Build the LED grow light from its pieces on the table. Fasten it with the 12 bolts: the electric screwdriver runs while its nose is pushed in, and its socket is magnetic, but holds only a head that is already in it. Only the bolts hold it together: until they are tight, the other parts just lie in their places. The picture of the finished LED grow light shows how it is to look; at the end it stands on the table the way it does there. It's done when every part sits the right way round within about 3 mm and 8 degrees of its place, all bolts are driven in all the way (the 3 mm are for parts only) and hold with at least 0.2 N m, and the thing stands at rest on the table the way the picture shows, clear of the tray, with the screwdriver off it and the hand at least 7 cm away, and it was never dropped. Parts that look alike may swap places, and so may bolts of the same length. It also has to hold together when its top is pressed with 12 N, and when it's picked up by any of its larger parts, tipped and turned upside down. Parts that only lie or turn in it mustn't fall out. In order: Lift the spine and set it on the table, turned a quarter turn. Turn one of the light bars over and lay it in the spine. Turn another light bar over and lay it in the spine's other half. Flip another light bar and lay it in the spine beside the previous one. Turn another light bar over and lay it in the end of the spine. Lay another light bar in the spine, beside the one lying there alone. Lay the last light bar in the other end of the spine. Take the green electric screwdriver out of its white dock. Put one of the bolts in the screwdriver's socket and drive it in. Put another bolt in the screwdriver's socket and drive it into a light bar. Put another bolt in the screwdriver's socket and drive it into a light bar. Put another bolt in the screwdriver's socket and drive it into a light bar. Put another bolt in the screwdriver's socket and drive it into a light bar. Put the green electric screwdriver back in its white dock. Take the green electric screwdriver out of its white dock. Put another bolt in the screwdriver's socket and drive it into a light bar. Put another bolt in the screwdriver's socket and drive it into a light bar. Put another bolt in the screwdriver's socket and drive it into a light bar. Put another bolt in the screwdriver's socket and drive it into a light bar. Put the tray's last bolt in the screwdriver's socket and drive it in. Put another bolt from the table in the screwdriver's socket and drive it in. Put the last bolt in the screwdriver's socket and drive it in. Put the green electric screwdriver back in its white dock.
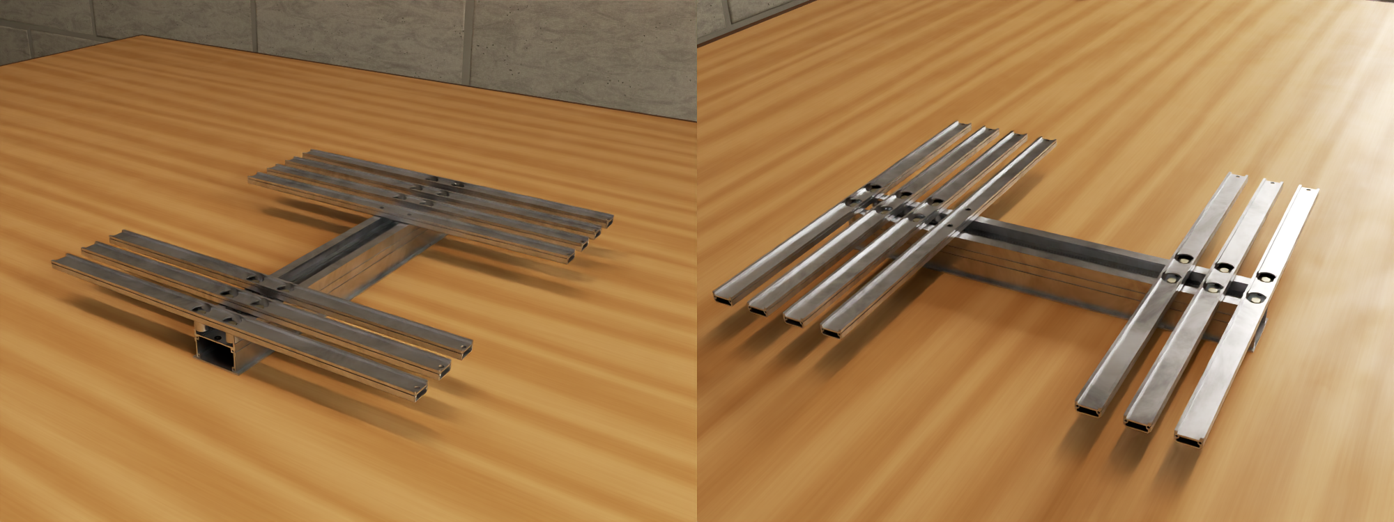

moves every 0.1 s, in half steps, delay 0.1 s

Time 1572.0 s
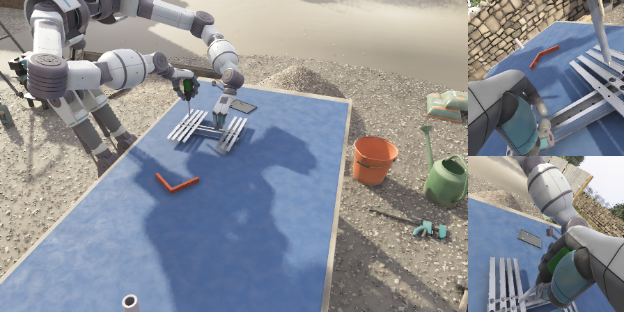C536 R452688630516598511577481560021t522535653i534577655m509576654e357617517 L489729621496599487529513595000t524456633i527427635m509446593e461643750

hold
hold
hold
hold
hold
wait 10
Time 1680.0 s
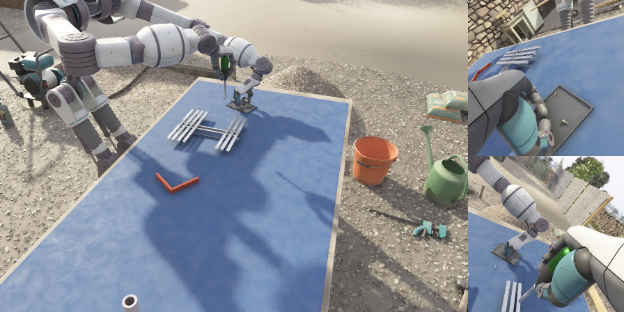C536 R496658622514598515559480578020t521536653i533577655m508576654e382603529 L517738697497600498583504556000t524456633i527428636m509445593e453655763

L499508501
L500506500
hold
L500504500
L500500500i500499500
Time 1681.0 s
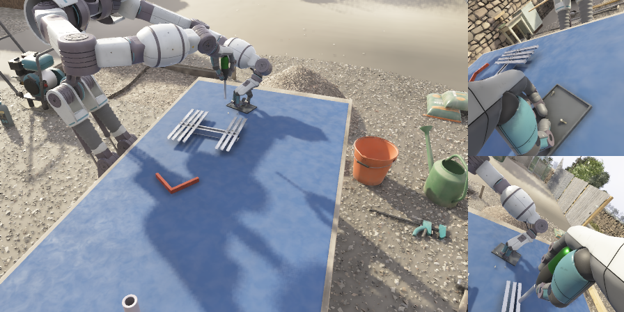C536 R496657622514598515559480578020t521536653i533577655m508576654e382603529 L517739697497600498584504555000t524456633i527427635m509445593e453655763

hold
hold
Rt504529490
hold
L499498501
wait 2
L499502501
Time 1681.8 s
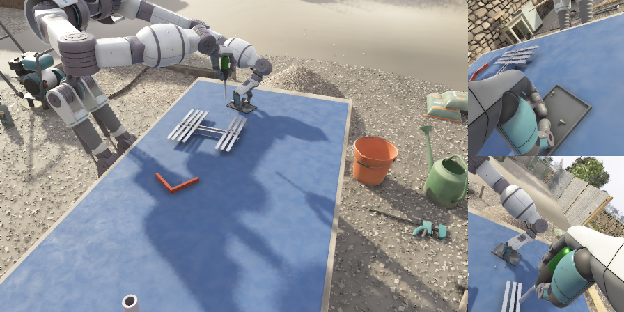C536 R496657622514598515559480578020t521536653i533577655m508577654e382603529 L517739698497600498584504555000t524456633i527427635m509445593e453655763

hold
L500504500
L500504500
L500500500
hold
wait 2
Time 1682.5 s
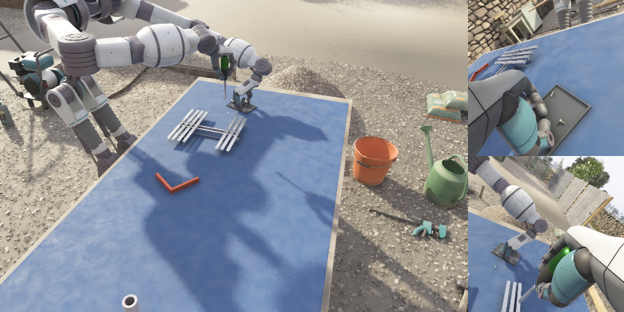C536 R496657622514598515559480578020t521536653i533577655m508577654e382603529 L517739698497600498584504555000t524456633i527427635m509445593e453655763

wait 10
Li500500501
L500502500
L500504500
L499506501
L500500500
hold
hold
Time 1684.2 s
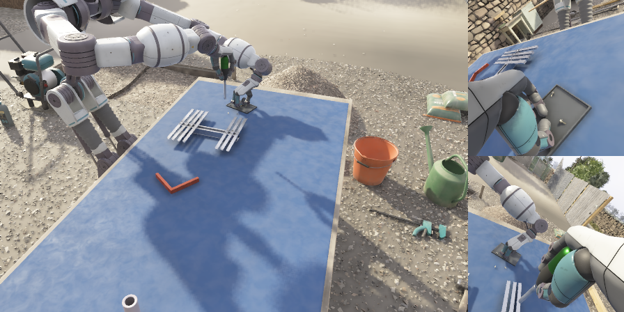C536 R496658622514598515559480578020t521536653i533577655m508577654e382603529 L517739698497600498584504555000t524456633i527428636m509445593e453655763

Li499500500
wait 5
Li499499500
hold
L499502501
Lt500498500i500502500
Lt500495500i500505500
L500502500
Lt500496500i500505500
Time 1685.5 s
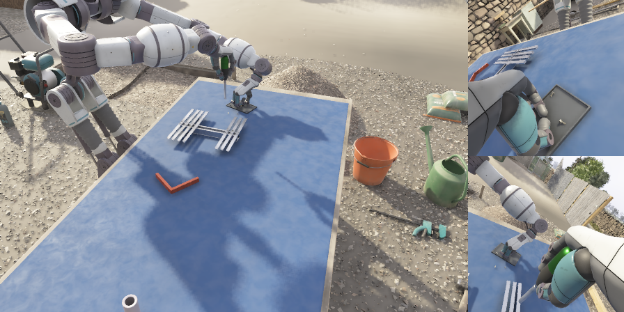C536 R495657622514598515559480578020t521536653i533577655m508577654e382603529 L517739698497600498584504555000t524452633i527431635m509445593e453655763

Lt500500499i500501500
Lt500500499i500501499m500501497
Lm500501496
Lt500498499i500502499m500501496
Lm500500496
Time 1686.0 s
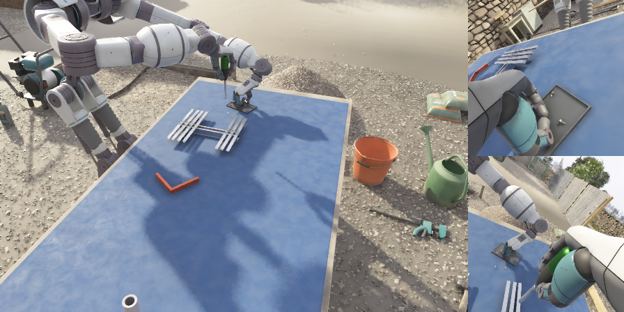C536 R496657622514598515559480578020t521536653i533577655m508577654e382603529 L517739698497600498584504555000t524452633i527432635m509446589e453655763

hold
hold
Lm500500499
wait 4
Lt500499500i500501500
Lt500501500i500499500
hold
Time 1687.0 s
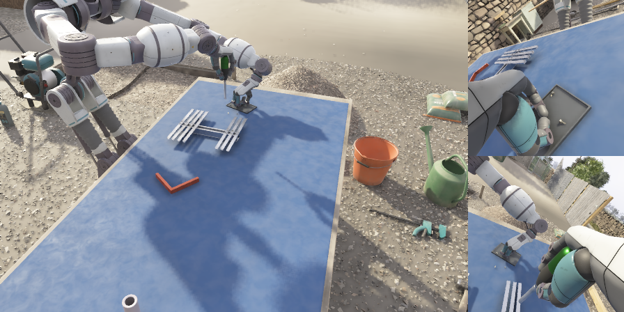C536 R496657622514598515559480578020t521536653i533577655m508577654e382603529 L517739698497600498584504555000t524452633i527432635m509446586e453655763

Lt500501500
Lt500502500i500498500
Lt500503500i499497500
Lt500503500i499497500
Lt500503500i499497500
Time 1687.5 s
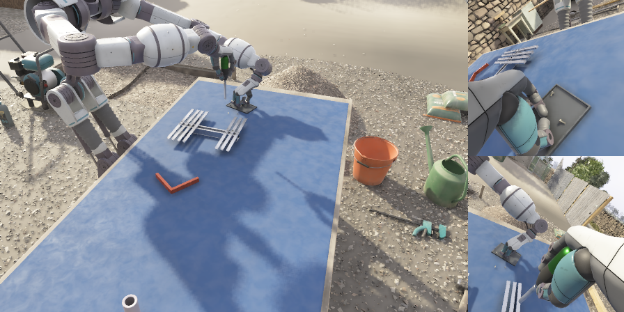C536 R496657622514598515559480578020t521536653i533577655m508577654e382603529 L517739698497600498584504555000t524455633i527428634m509446586e453655763

Li499498501
hold
Li500499501
Lt500499501
Lt500499500i500500501
hold
Lt500499500
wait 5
L500498500
L500496500
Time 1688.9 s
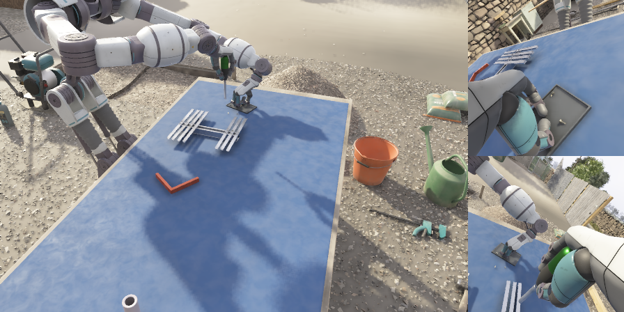C536 R496657622514598515559480578020t521536653i533577655m508577654e382603529 L517739698497600498584504555000t524455633i527428635m509446586e453655763

L501492499
L503488497m500500502
L504484493t500501500m500500504
L507484487m500500505
L511486483m500500504
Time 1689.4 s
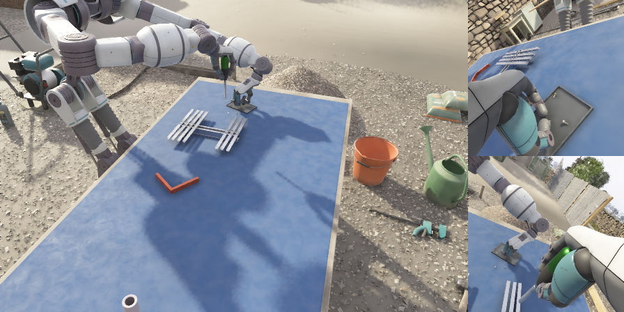C536 R496657622514598515559480578020t521536653i533577655m508577654e382603529 L518736696497600498584504555000t524456633i527428636m509446591e453654762

L512488481
L509492484
L507494487
L504498493
hold
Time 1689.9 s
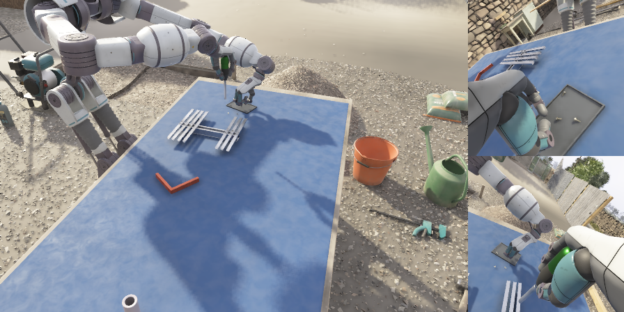C536 R496657622514598515559480578020t521536653i533577655m508577654e382603529 L520734693497600498584504555000t524456633i527428636m509446592e455654758

L500500500
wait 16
Rt505529490
hold
hold
Rt504529490
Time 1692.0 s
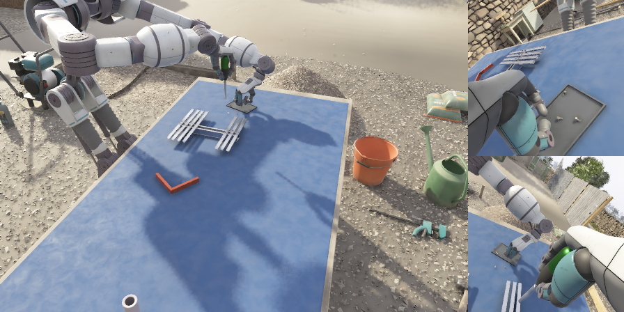C536 R496657622514598515559480578020t521536653i533577655m508576654e382603529 L520734693497600498584504555000t524456633i527428636m509446592e455654758

hold
hold
hold
hold
hold
hold
hold
hold
hold
hold
hold
hold
hold
hold
hold
hold
hold
hold
hold
hold
hold
hold
hold
hold
hold
hold
hold
hold
hold
hold
hold
hold
hold
hold
Rt503529490
hold
hold
Rt504529490
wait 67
Ri497482494
hold
hold
hold
hold
Rm500491496
Ri497483494
Rt505528491
hold
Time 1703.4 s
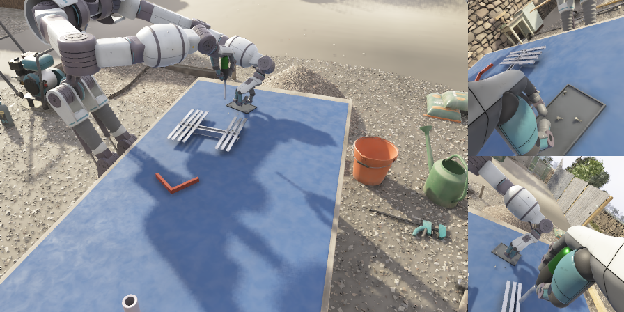C536 R496657622514598515559480578021t521536653i533577655m508577654e382603529 L520734693497600498584504555000t524456633i527428636m509446592e455654758

hold
hold
hold
hold
Rt504528491
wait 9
Rt503528491
hold
hold
hold
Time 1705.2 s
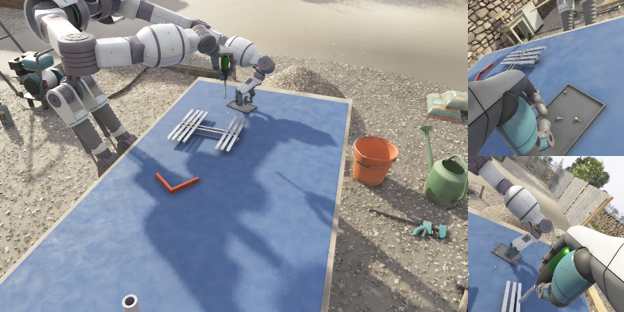C536 R496657622514598515559480578021t521536653i533577655m508577654e382603529 L520734693497600498584504555000t524456633i527428636m509446592e455654758

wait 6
Rm500491497
hold
hold
Ri498483494
hold
Rt504527491
hold
Rm500492496
Ri497484494
Rt503526491
Rt504527491
Rt504528491i497483494m500491497
hold
hold
Rm500491496
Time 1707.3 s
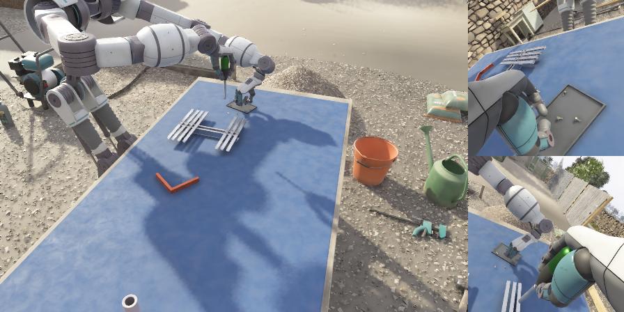C536 R496657622514598515559480578021t521536653i534577655m509577654e382603529 L520734693497600498584504555000t524456633i527428636m509446592e455654758

hold
Rt504527491
hold
hold
hold
hold
hold
hold
hold
hold
hold
hold
hold
hold
hold
hold
hold
hold
Rt505527491
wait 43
L500498500500502500500
L499496501500506500500
L497496500501514499500
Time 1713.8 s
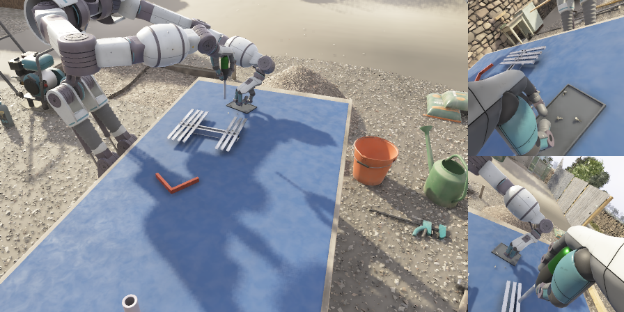C536 R496657622514598515559480578021t522536653i534577655m509577654e382603529 L520734693497600498584504553000t524456633i527428636m509446592e455653758

L496494499501524499500
L494494497500532500500t500499500
L491494497501538501500
L491498497501538501500
L493500499503534500500
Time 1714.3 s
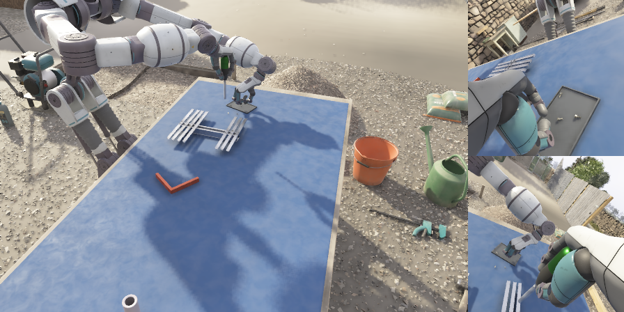C536 R496657622514598515559480578021t522536653i534577655m509577654e382603529 L518733692497600499596504529000t524455633i527428636m509446592e457652752

L496500499503526500500e508488480
L497500500501518499500
L499498501500508500500
hold
hold
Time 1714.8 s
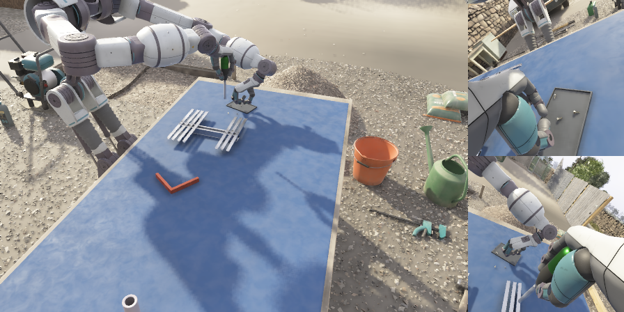C536 R496657622514598515559480578021t522536653i534577655m509577654e382603529 L518733693497600500599503515000t524455633i527428636m509446592e458650749

hold
hold
hold
hold
hold
hold
hold
hold
hold
hold
hold
hold
hold
hold
L500500500
hold
hold
hold
hold
hold
hold
hold
hold
hold
hold
hold
hold
hold
hold
hold
hold
Rt504527491
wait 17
L499502504
L499504507
L497506509
L497506509
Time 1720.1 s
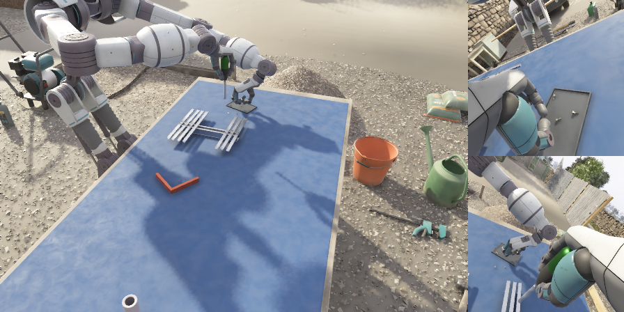C536 R496657622514598515559480578021t522536653i534577655m509577654e382603528 L518734693497600500599503516000t524455633i527428636m509446592e458651750

L498506511
L498506511
L498506511
L499506510
L499506510
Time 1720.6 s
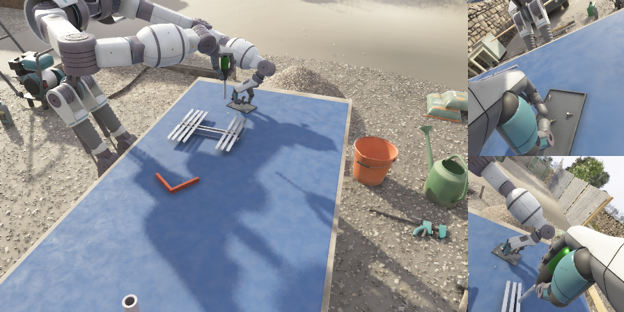C536 R496657622514598515559480578021t522536653i534577655m509577654e382603528 L517735696497600500599503516000t524455633i527428636m509446592e457651752

L497506509
L497508509
L500508506
L500510503
L500508500
